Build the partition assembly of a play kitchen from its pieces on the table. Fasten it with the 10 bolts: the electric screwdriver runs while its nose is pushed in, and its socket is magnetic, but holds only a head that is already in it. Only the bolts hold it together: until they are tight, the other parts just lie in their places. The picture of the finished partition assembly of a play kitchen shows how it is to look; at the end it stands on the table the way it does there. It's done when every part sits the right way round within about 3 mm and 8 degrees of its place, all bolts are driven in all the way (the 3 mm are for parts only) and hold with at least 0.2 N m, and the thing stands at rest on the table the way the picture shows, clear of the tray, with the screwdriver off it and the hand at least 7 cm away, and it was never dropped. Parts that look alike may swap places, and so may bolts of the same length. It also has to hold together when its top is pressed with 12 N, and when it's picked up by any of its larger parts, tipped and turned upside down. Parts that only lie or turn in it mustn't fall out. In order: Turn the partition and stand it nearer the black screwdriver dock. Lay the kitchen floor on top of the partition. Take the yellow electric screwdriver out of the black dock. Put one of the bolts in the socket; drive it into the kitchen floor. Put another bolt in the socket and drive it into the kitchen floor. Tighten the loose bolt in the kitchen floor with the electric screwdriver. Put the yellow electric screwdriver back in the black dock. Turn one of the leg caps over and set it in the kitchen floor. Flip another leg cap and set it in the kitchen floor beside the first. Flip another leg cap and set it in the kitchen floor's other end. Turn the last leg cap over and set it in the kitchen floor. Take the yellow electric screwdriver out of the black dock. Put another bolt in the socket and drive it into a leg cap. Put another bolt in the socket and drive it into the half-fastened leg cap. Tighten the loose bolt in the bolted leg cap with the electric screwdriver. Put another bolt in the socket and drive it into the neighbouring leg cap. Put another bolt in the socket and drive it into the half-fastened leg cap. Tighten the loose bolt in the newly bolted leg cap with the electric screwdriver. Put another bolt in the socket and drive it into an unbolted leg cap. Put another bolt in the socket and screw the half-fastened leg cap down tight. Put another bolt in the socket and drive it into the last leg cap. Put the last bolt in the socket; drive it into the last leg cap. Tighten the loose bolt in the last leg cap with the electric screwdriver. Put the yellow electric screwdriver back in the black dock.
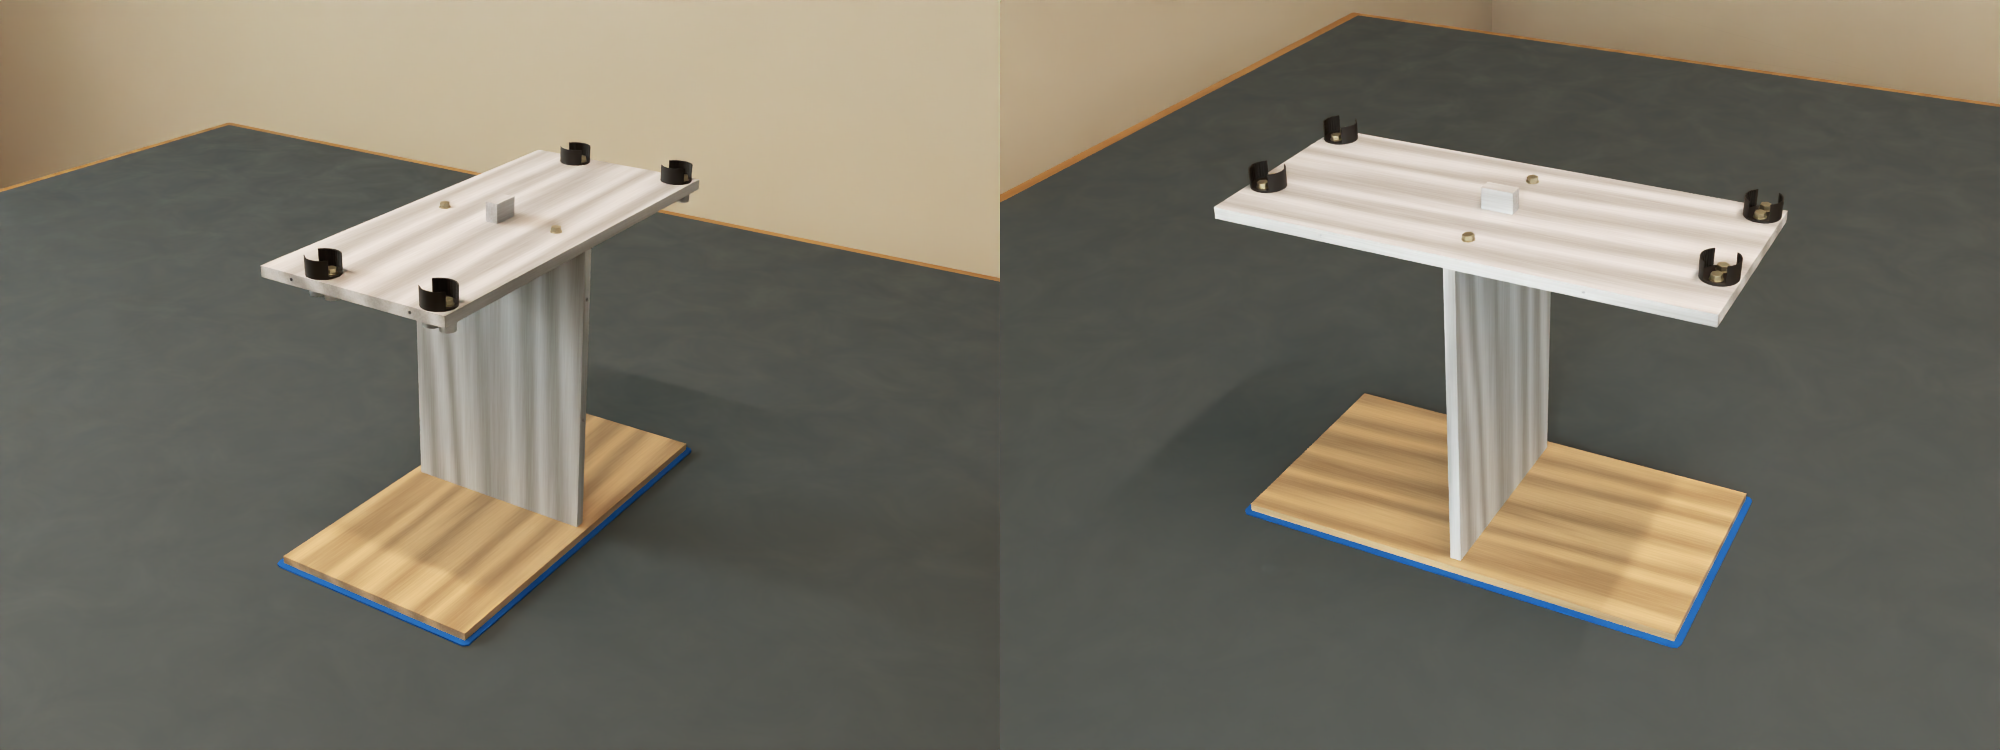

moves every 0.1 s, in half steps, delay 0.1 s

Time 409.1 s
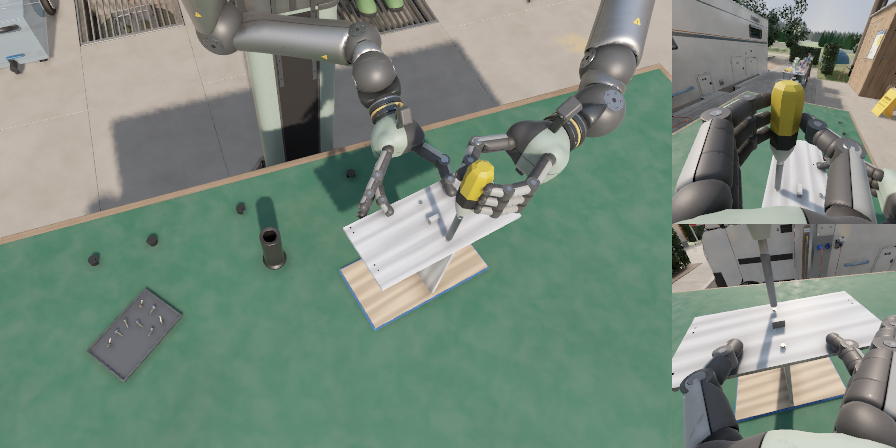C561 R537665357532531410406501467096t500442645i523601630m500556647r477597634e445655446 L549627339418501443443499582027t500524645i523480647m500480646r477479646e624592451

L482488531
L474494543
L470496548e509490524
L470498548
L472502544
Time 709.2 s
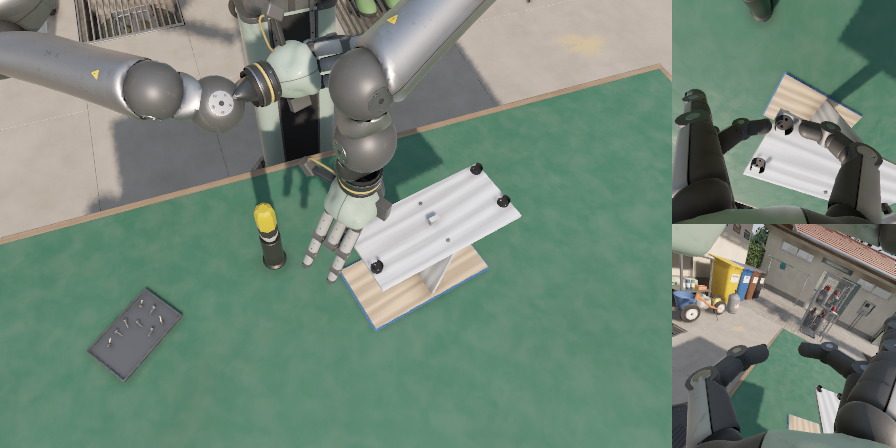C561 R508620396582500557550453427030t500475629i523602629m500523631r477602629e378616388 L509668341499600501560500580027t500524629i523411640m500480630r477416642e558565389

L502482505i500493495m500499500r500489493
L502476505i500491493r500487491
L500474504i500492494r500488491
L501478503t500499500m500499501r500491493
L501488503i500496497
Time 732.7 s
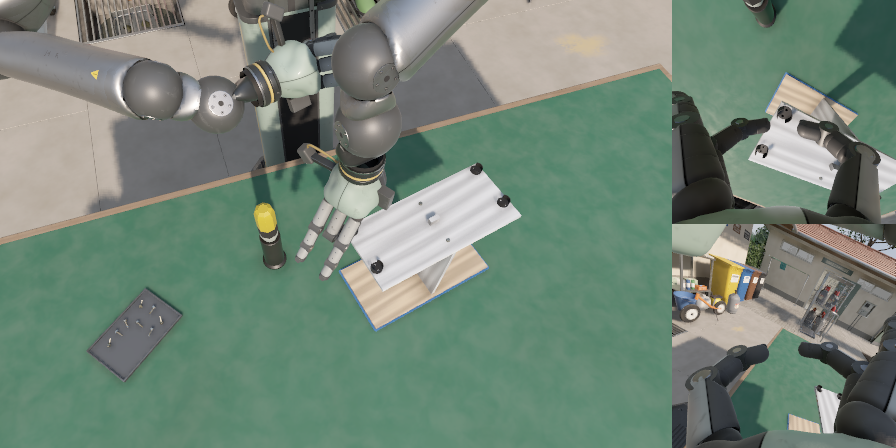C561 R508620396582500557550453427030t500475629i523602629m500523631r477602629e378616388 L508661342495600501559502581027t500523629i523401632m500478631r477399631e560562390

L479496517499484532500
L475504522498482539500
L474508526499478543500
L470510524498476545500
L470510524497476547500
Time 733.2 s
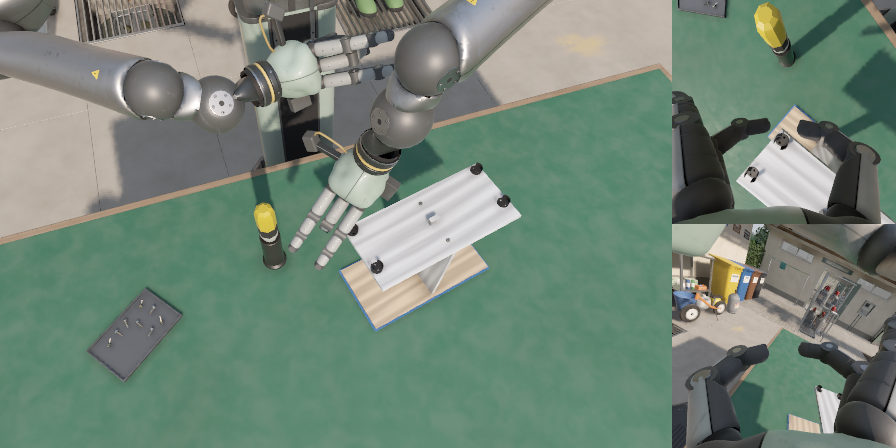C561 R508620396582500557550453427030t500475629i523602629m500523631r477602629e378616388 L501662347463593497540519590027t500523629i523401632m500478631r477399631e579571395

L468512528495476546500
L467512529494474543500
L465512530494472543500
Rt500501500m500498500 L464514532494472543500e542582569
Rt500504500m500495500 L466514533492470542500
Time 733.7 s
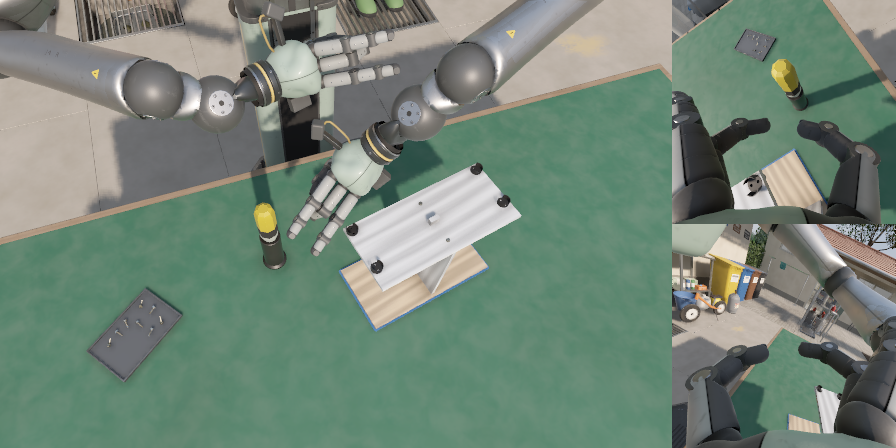C561 R508620396582500557550453427030t500475629i523602629m500523631r477602629e378616388 L491665353432570480506533594027t500523629i523401632m500478631r477399631e597593411

R497502501498500499500t500508500m500495500 L468514534493468541500
R488508493493498501500t500510500m500495500 L470514535494466539500
R477518483488494503500t500505500m500495500 L471516531493464536500
R463530471482490505500m500495500 L476518531493464536500e487582575
R451540461475488507500t500501500m500496500 L481520529493464536500
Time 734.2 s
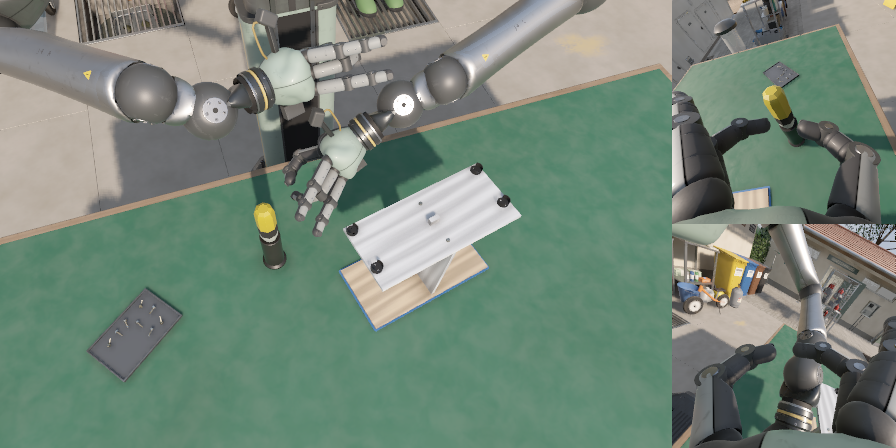C561 R503624392580507560554448434015t500483629i523602629m500515631r477602629e377612386 L481668362422538450460532586027t500523629i523401632m500478631r477399631e601620435

R442546453471486507500t500502500 L486520527496464535500
R438548451470484509500t500499499m500498499 L491522525496462535500
R435550450467484510500t500502498i500498502m500495497r500498502 L495524522494460534500
R435552450467484510500t500502498i500495504m500494497r500494505 L497524521495460533500
R435552450467482510500i500494505r500494505 L501520518497462531500e433558558
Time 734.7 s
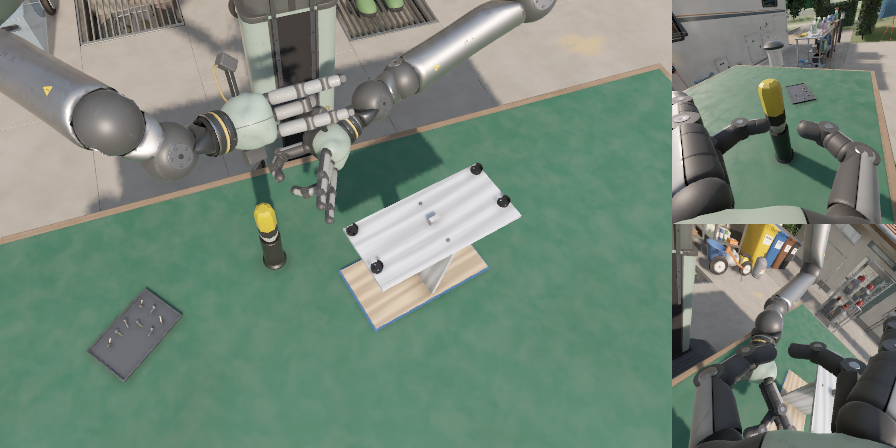C561 R488637379571528564564438456009t500484628i523601630m500511629r477602630e376603380 L480674366435515426428518567027t500523629i523401632m500478631r477399631e592637452

R435550450467482510500t500502499i500494505r500493505e514462467 L502518516496464529500
R437550449467484510500t500501501i500504497m500504502r500505496e510450467 L503516512496470524500
R438550451467484510500e510446467 L502512510496478518500
R438550451467482510500e511448470 L501506507498486510500
R438550451469482511500e514450473 L500500504499494506500
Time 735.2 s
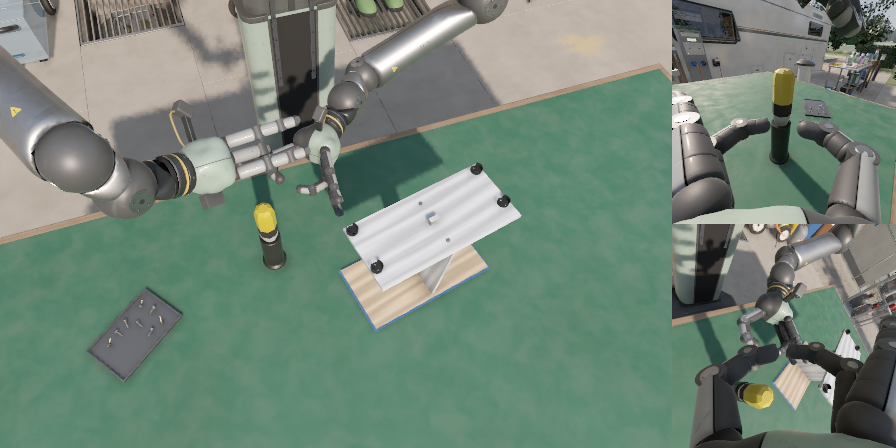C561 R467653363557554562574434489008t500486628i523601630m500511630r477602630e378588371 L481678369456501410410501544027t500523629i523401632m500478631r477399631e574649466

R437552450469484511500m500501501e514452478 L501500503
R437550450467484510500e512460481
R437552450467482510500 Le499504497
R438552451469480511500
R440552452471480511500e514494489
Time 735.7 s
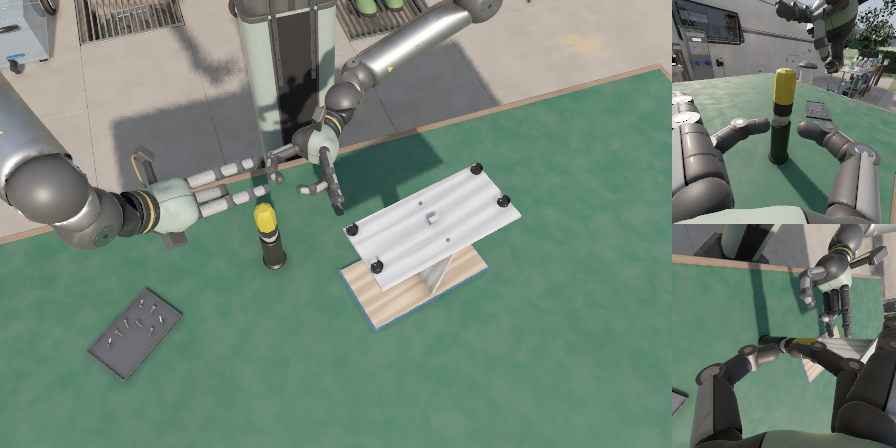C561 R451667350544573553579441517009t500486629i523602630m500512631r477602630e380580367 L481678369456500410410499544027t500523629i523401632m500478631r477399631e573649467

R440554452469480511500
R440556452468480512500
R440556452468480512500
R445558452470478513500
R445560450469478515500
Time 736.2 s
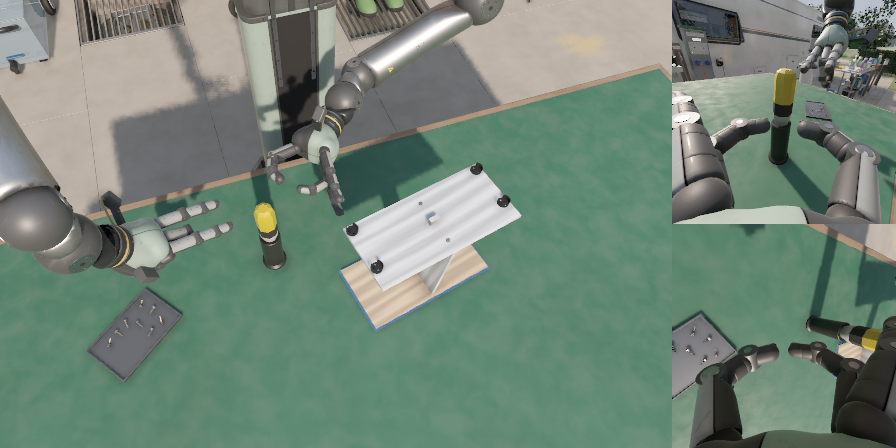C561 R434683336527589536578457546009t500486629i523602629m500512631r477602630e383580365 L481678369456500410410499544027t500523629i523401632m500478631r477399631e574650466

R448560449468478514500
R446560453469478515500
R449560456470478513500
R453560458473480512500
R461552465477484512500
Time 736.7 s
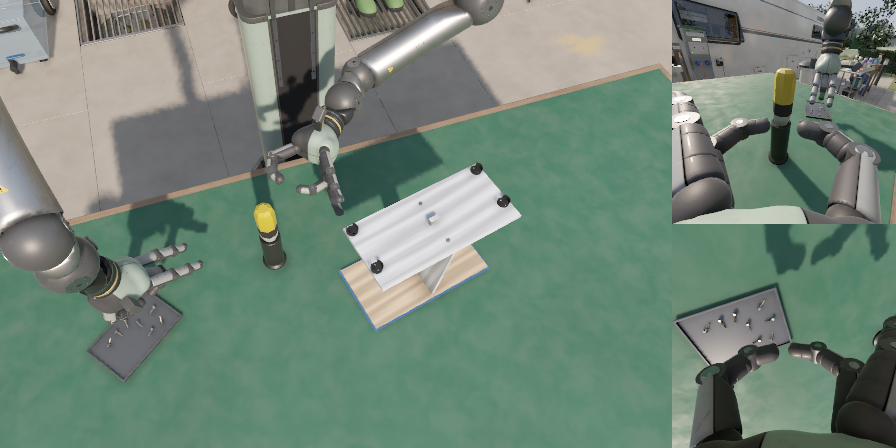C561 R417702320508599513568485572009t500486629i523602629m500512631r477602630e386585364 L481678369456500410410499544027t500523629i523401632m500478631r477399631e574650466

R472542475481488509500
R486528487488492503500
R495518496495496502500
R499508502
hold
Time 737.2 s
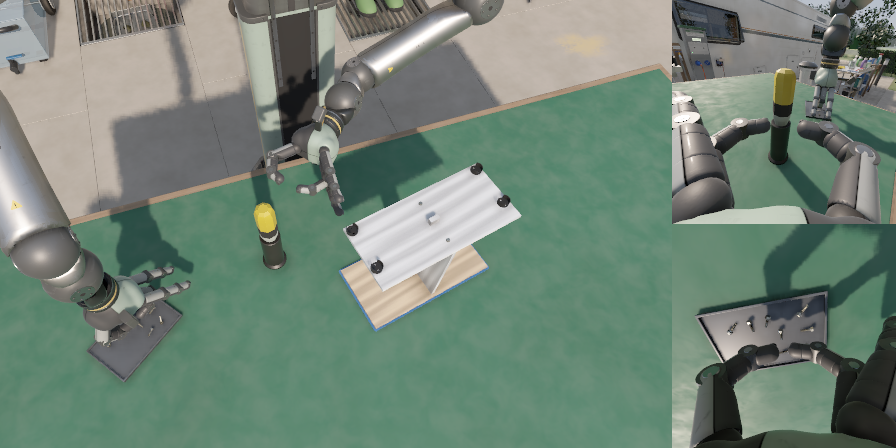C561 R413709316503600504563495578009t500486629i523602629m500512631r477602630e387588364 L481678369456500410410499544027t500523629i523401632m500478631r477399631e574650466

hold
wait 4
Lt500503503i500498498m500497503r500499499
Lt500516513i500505503m500484512r500506504
Lt500533517i500515510m500465517r500517511
Lt500546513i500522512m500455512r500523513
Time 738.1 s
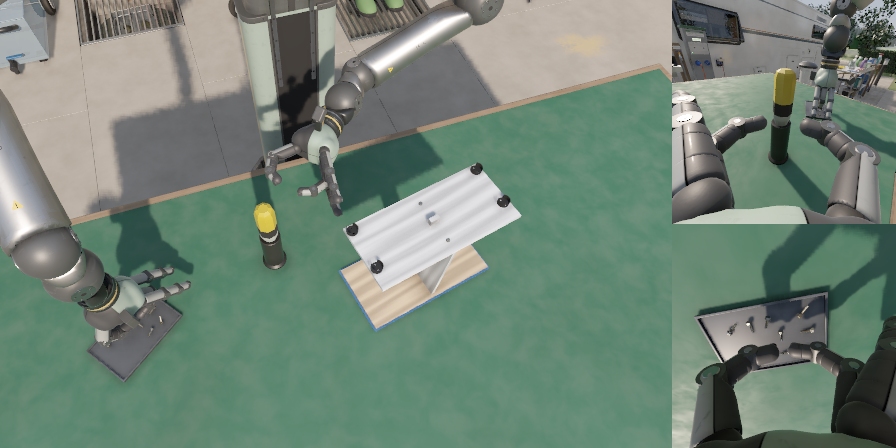C561 R413710316503600504563495578009t500486629i523602629m500512631r477602630e387589364 L481678369456500410410499544055t500536640i523408638m500463643r477407637e574650466

Lt500539505i500517508m500467505r500517509
hold
Lt500511498i500503501m500491499r500504501
Lm500495499
hold
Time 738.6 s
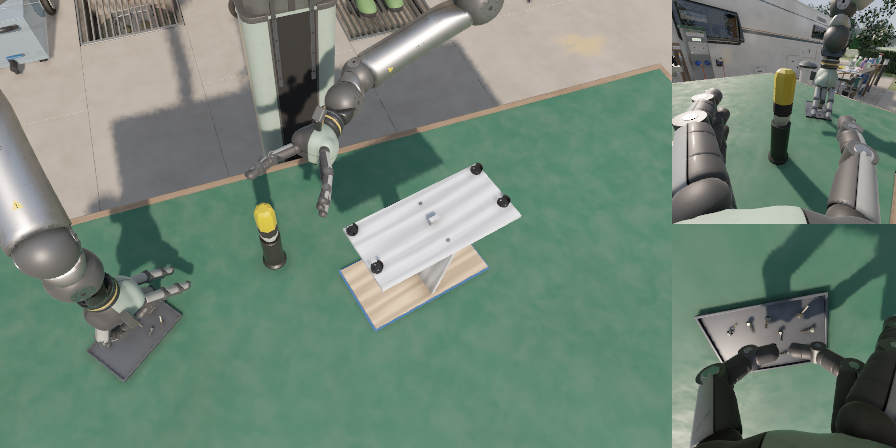C561 R413710316503600504563495578009t500486629i523602629m500512631r477602630e387589364 L481678369456500410410499544126t500575645i523425646m500427647r477426647e574650466

Li500501500
hold
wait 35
L502498501500502500500t500498500i500503500m500502500r500502500
L502498495498508499500t500494500i500506500m500506500r500506500
L504498486498520499500t500491500i500509500m500509500r500509500
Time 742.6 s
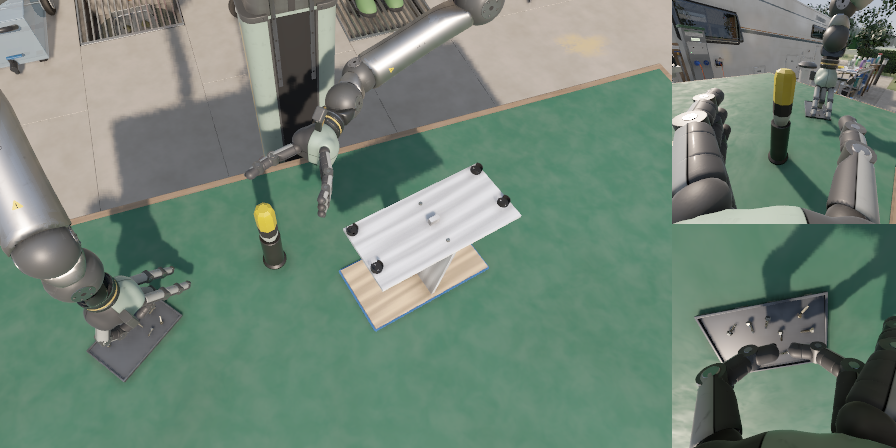C561 R413709316503600504563495578009t500486629i523602629m500512631r477602630e387589364 L481678368454500411411500546126t500573645i523429647m500429647r477429647e575649465

L507500475500534500500t500490500i500510500m500510500r500510500
L511500465500544500500t500491499i500510499m500510499r500510499e558452432
L512500462500550500500t500492499i500511499m500510499r500510499
L509500465500548500500t500493500i500511500m500510500r500510500
L507500475501536498500t500494500i500511500m500511500r500510500
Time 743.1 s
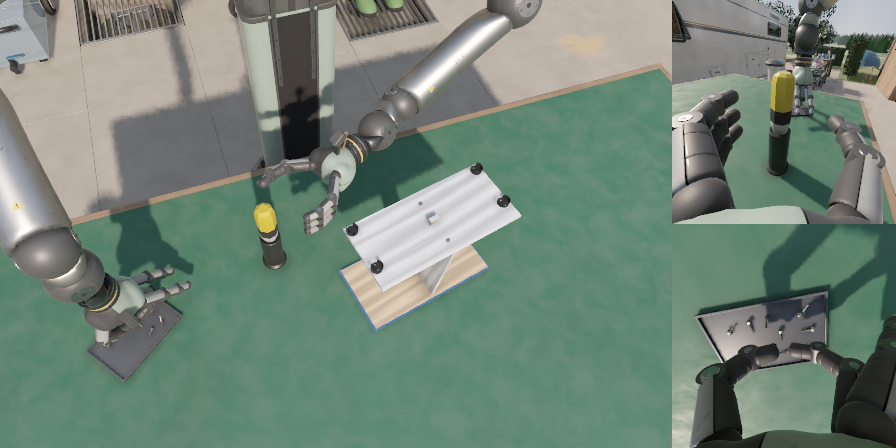C561 R413710316503600504563495578009t500486629i523602629m500512631r477602630e387588364 L482678361427500432432500573100t500561645i523444646m500443647r477444647e586640452

L504496486501522498500t500493500i500506501m500505500r500505500
L501498498500510500500t500492500i500505500m500505500r500504500
L501498503t500491500i500503500m500504500r500505500
Lt500501500i500501500m500501500r500501500
Lt500499500i500503500m500504500r500504500
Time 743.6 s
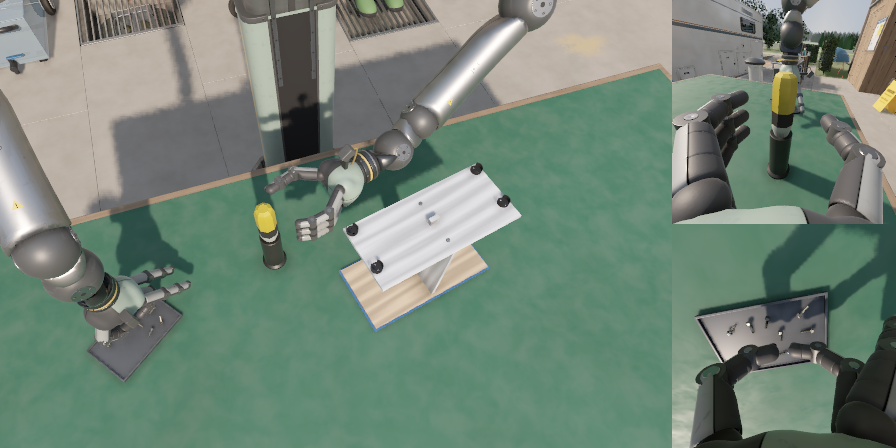C561 R413709316503600504563495578009t500486629i523602629m500512631r477602630e387588364 L482678358418500443443500582082t500552645i523453647m500452647r477452647e589636444

L502498501t500497500i500504500m500505500r500504500
Lt500495500r500505500
Lt500494500i500503500
Lt500495500
Lt500498499i500498500m500498500r500498500
hold
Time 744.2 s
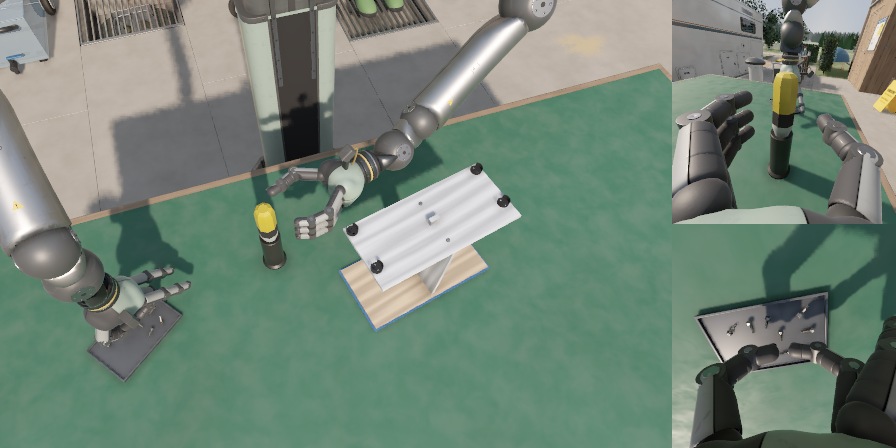C561 R413710316503600504563495578009t500486629i523602629m500512631r477602630e387588364 L482678358418500443443500582073t500547645i523457647m500457647r477457647e589636444

hold
hold
Lm500499500
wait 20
Lt500499500i500501500
L498498499t500496500i500504500m500504500r500504500
L492498494500502500500t500492500i500507500m500507500r500507500
L483498488t500489500i500510500m500510500r500510500
L477498483t500495500i500505500m500505500r500505500
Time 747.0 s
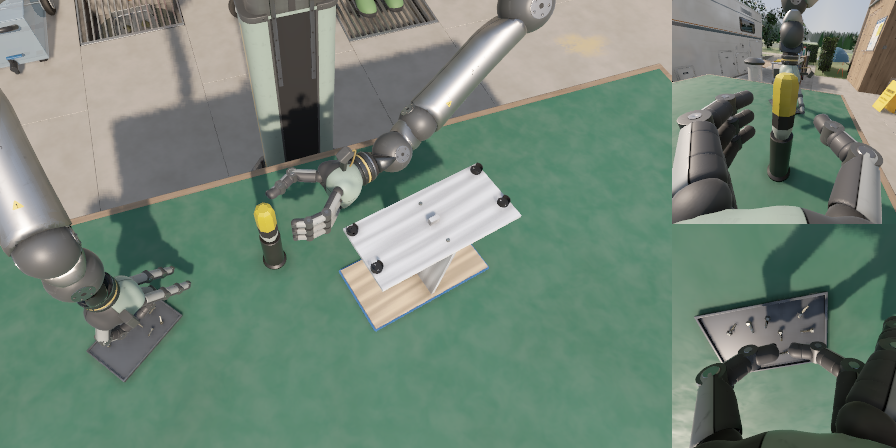C561 R413709316503600504563495578009t500486629i523602629m500512631r477602630e387588364 L481678357417500444444500583066t500543645i523459647m500459647r477459647e588636443

L472496484499502502500t500495500i500505500m500505500r500505500
L476496485t500498500i500501500m500501500r500501500
L481496489t500495500i500503500m500503500r500503500
L490498493t500494500i500503500m500503500r500503500e489498484
L495498498i500503500
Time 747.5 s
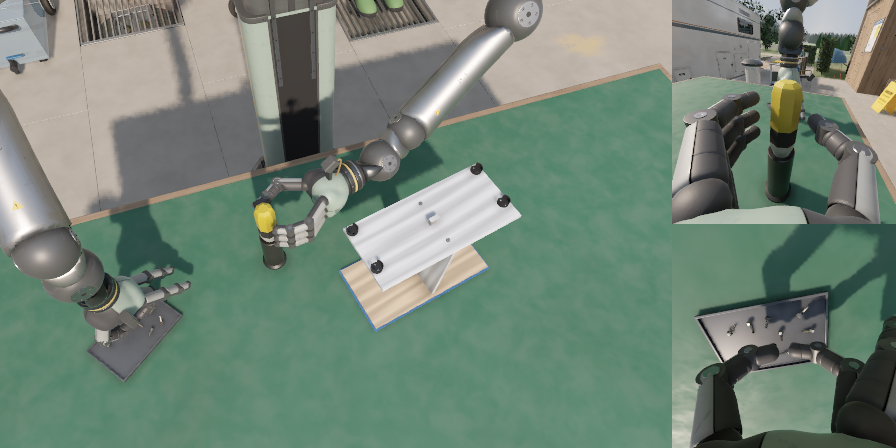C561 R413710316503600504563495578009t500486629i523602629m500512631r477602630e387588364 L474678352417499445445500583054t500536645i523465647m500465647r477465647e582637439

Lt500501500i500501500m500501500r500501500
Lt500502500
Li500499500
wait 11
Lt500499500i500501500m500501500r500501500
Lt500496500i500504500m500504500r500505500
Lt500495500i500505500m500505500
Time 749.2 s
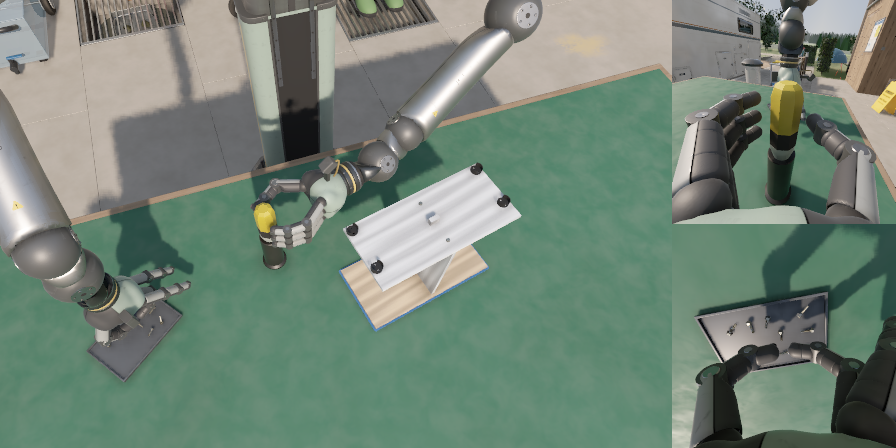C561 R413710316503600504563495578009t500486629i523602629m500512631r477602630e387588364 L474678352417499445445500583051t500535645i523466647m500466647r477467647e582637438

Li500505500m500505500r500505500
Lt500495500i500505500m500505500r500506500
Lt500495500i500505500m500505500r500506500
Lt500495500i500505500m500505500r500506500
Lt500495500i500505500m500505500r500506500
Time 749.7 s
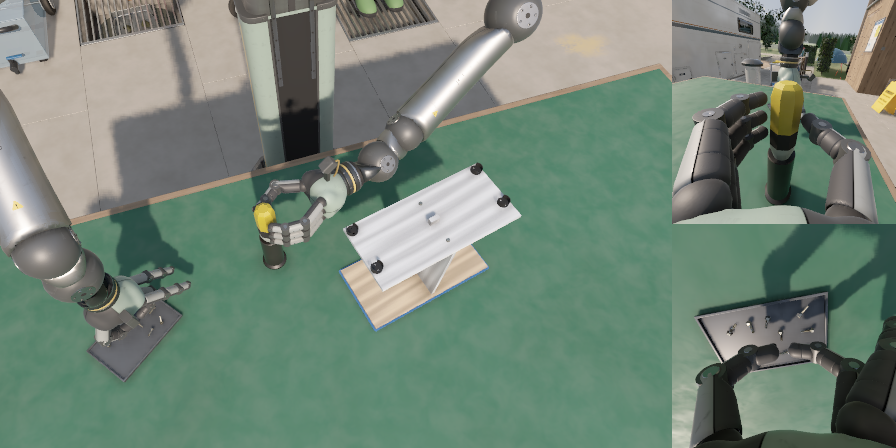C561 R413710316503600504563495578009t500486629i523602629m500512631r477602630e387588364 L474678352417499445445500583036t500528645i523474647m500474647r477476647e582637438

Lt500495500i500505500m500505500r500506500
Lt500495500i500505500m500505500r500506500
Lt500501500i500505500m500506500r500501499
Lt500498500i500501500m500502500r500503499
Lt500487496i500505498m500506498r500508497
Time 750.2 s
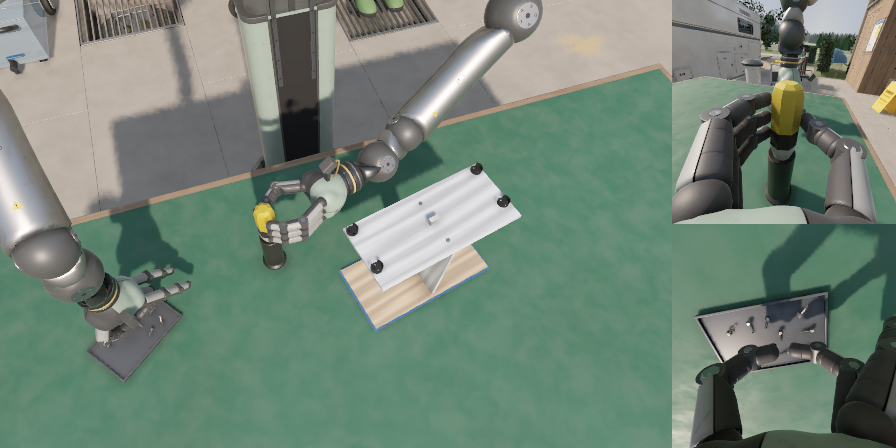C561 R413710316503600504563495578009t500486629i523602629m500512631r477602630e387588364 L474678352417499444444500583030t500527645i523479647m500479647r477479647e582637438

Lt500477491i500509496m500509496r500512496
Lt500473489i500512496m500513495r500515495
Li500512496
Li500513496r500516495
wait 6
L501490503
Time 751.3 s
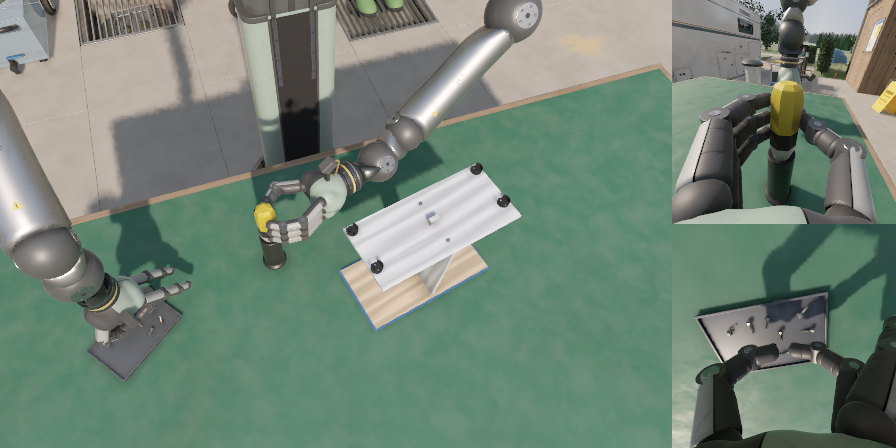C561 R413710316503600504563495578009t500486629i523602629m500512631r477602630e387588364 L474678352417499444444500583027t500524644i523479646m500479647r477479647e582637438

L501478503m500514495
L501458503500500500500
L503442503
L501424503r500515495
L501414503e532472488
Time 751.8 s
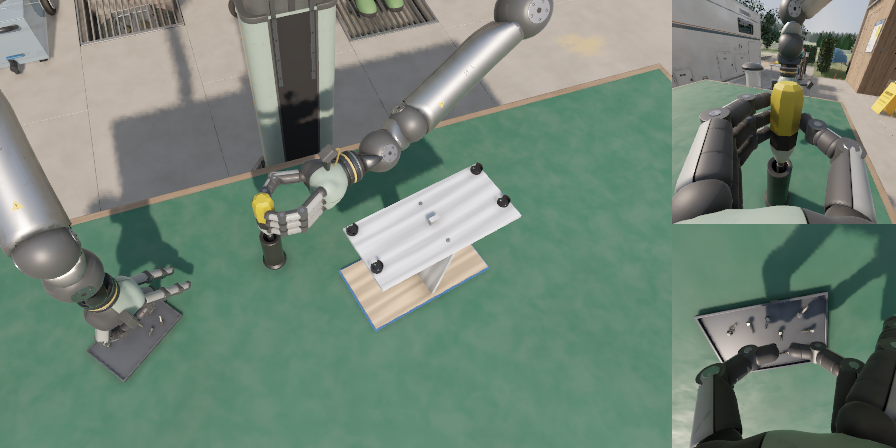C561 R413710316503600504563495578009t500486629i523602629m500512631r477602630e387588364 L474666352417500444444500583027t500524644i523479646m500479647r477479647e587634438

L499418502
L502426501
L501444503
L501464503
L501480503
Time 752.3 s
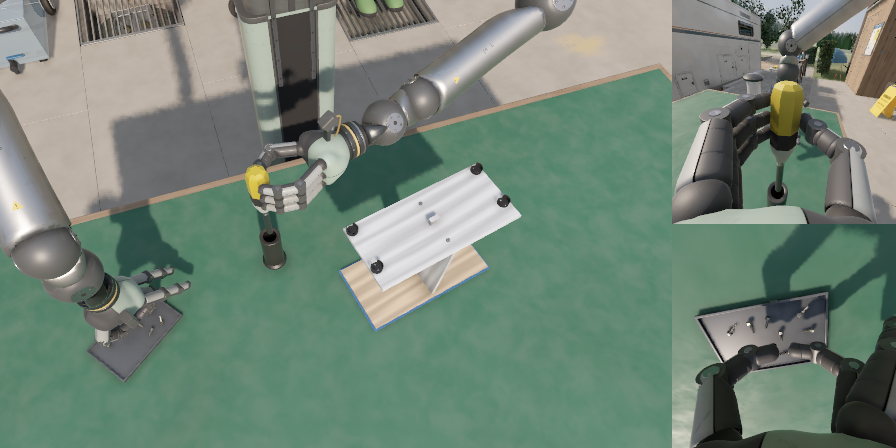C561 R413710316503600504563495578009t500486629i523602629m500512631r477602630e387588364 L474650352417500444444500583027t500524644i523479646m500479646r477479647e593628436

hold
hold
hold
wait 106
R499504502
R499516502
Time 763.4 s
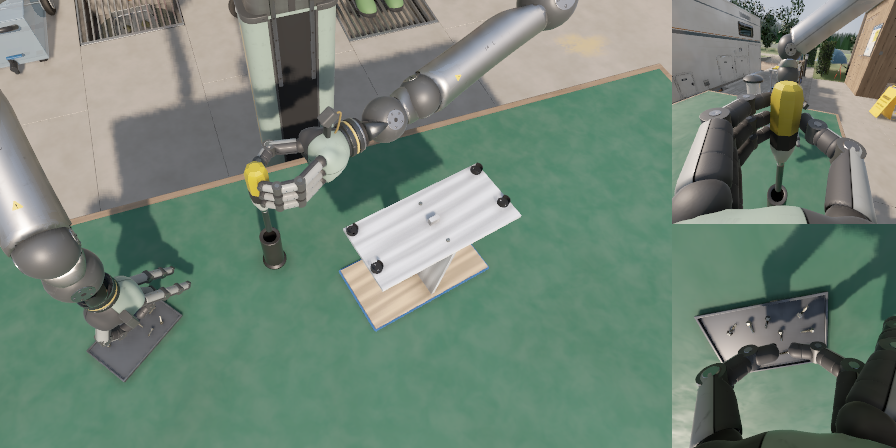C561 R413710316503600504563495578009t500486629i523602629m500512631r477602630e387589364 L474649352417500444444500583027t500524644i523479646m500479646r477479647e593628436

R501520503
R501516503
R501510503498500499500 Lt500476490
R501506503
hold
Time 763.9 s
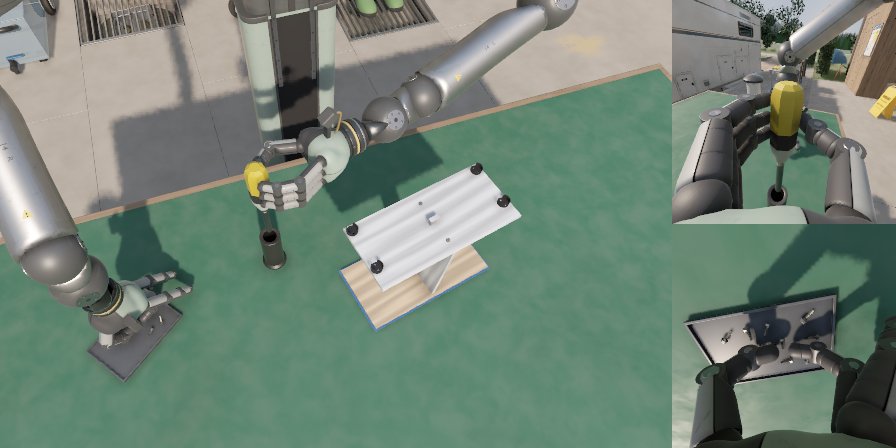C561 R413714316503600504563495578009t500486629i523602629m500512631r477602630e389591364 L474649352417500444444500583027t500524644i523479646m500479646r477479647e593628436

hold
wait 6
R501500503
R501502503
R501504503
R501504503
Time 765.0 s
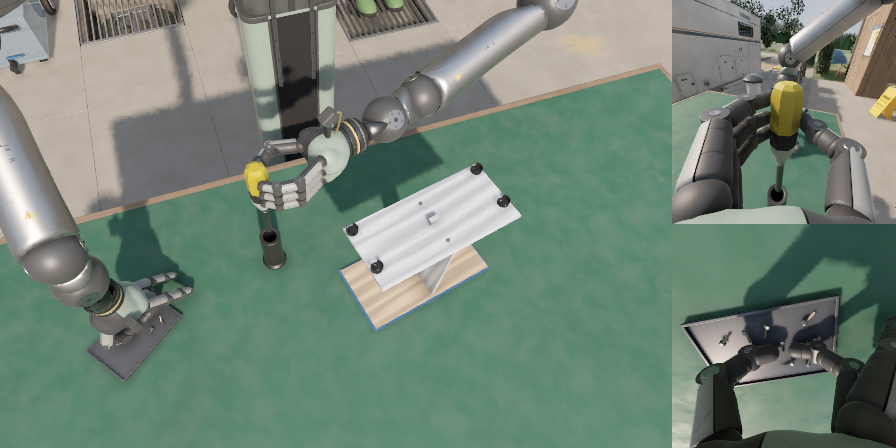C561 R413715316503600504563495578009t500486629i523602629m500512631r477602630e389592364 L474649352417500444444500583027t500524644i523479646m500479646r477479647e593628436

R500504504t500500501
R500504504t500501501m500498500
Rt500504501m500495500
hold
Rm500495500
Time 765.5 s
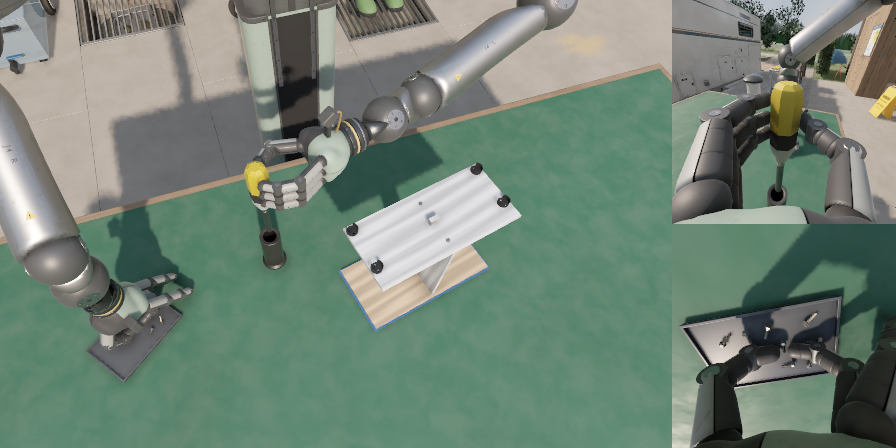C561 R412716315503600503563495577005t500487628i523602629m500511630r477602630e390592364 L474649352417500444444500583027t500524644i523479646m500479646r477479647e593628436

R502504505t500503501m500496500 L501496503
Rm500497501
Rt500500502m500500501
Rt500499500i500499500m500498499
Rt500501499i500495504m500496497r500498502
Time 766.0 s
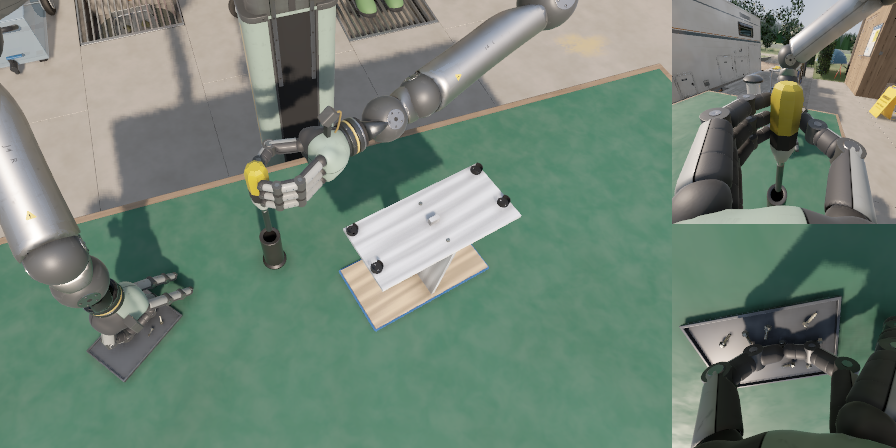C561 R412716316503600503563495577000t500491628i523602629m500506630r477602630e390592364 L474649352417500444444500583027t500524644i523479646m500479646r477479647e593628436

Ri500494505m500496498r500496504
Rt500502500m500495498r500494505
Ri500494505r500494505e499532513
Rt500503499i500493505m500494497r500494505
Ri500493505m500493497r500494504
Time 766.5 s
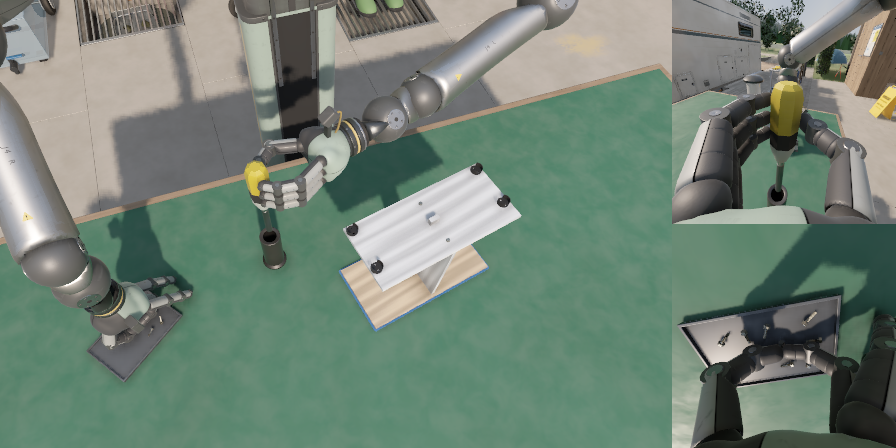C561 R413716316504600503563495577000t500490627i523594636m500505629r477595636e389596366 L474649352417500444444500583027t500524644i523479646m500479646r477479647e593628436

R498502504i500493504r500495504
R498500504i500493504r500496503
R498498504i500493504r500494504
R498496504i500493504r500496503
R499490502i500493504
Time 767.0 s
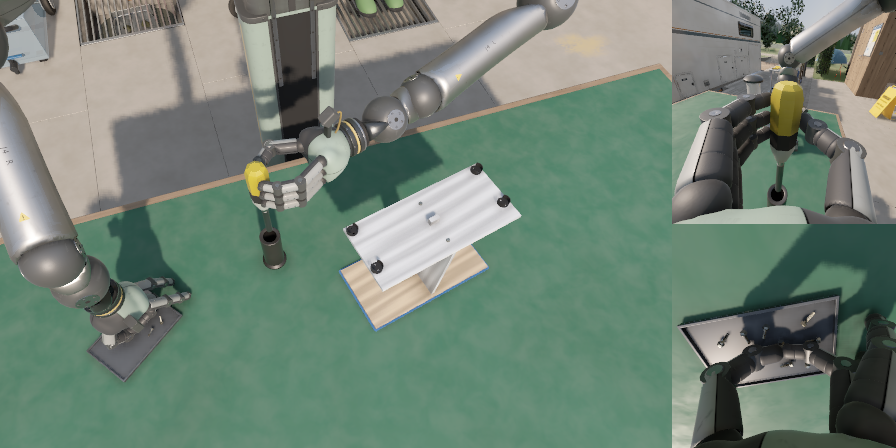C561 R413715316504600504563495577000t500490628i523589639m500504630r477590639e388595366 L474649352417500444444500583027t500524644i523479646m500479646r477479647e593628436

R499484502t500504498i500493504
R502474501i500493504
R503464503i500494503
R503470503i500495502
hold
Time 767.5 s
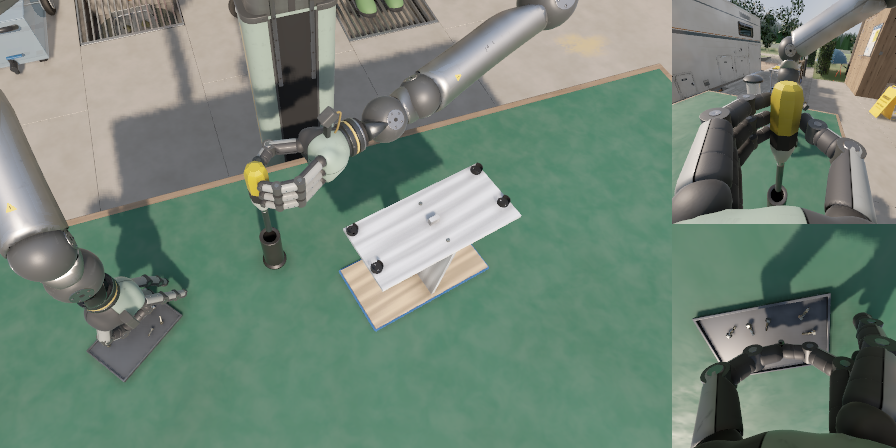C561 R413709316503600503563495578000t500491628i523579644m500504630r477588640e385592367 L474649352417500444444500583027t500524644i523479646m500479646r477479647e593628436

Ri500498501
Rt500503499i500501500m500496498r500501499
Ri500505498m500497498r500503498
Ri500507497r500504497
Ri500507496r500506496
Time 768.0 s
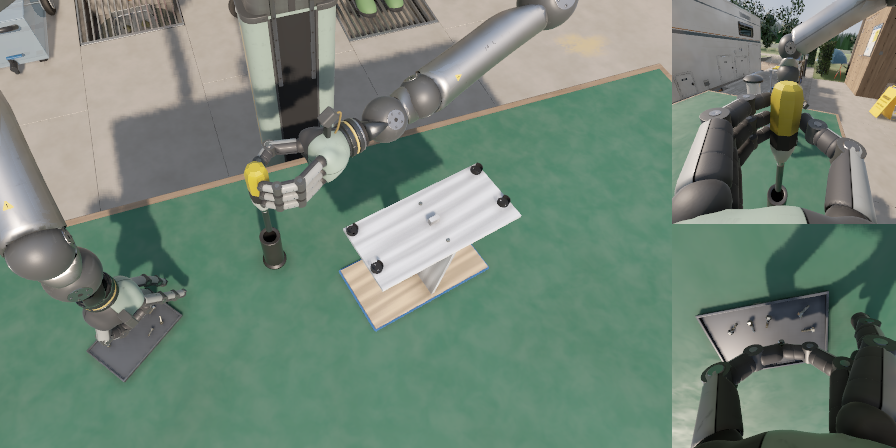C561 R413709316503600504563495578000t500491628i523580644m500504630r477588641e385592367 L474649352417500444444500583027t500524644i523479646m500479646r477479647e593628436

Ri500506497
Rm500496498
Rr500503498
Ri500501499
hold
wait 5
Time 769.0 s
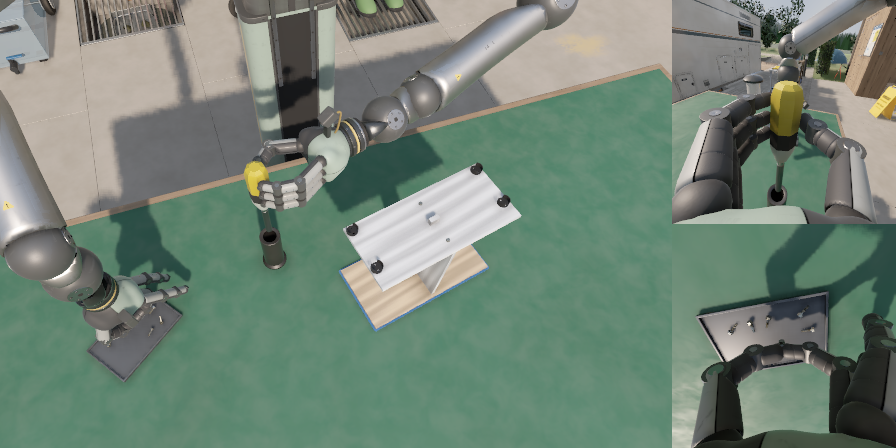C561 R413709316503600504563495578000t500491628i523588640m500504630r477594636e385592367 L474649352417500444444500583027t500524644i523479646m500479647r477479647e593628436

hold
hold
hold
hold
hold
hold
hold
hold
hold
Lm500515495
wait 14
Rm500497498
hold
hold
hold
hold
R502496505500502500500 L500496500502500501500
R507496510503508497500 L493496495507498499500
R513494515508518492500 L486494487512496499500
R522492520513528486500 L478494480519496497500e484494471
R529490528519538482500 L477496477521494496500
R538488534525548478500 L480498480519494497500
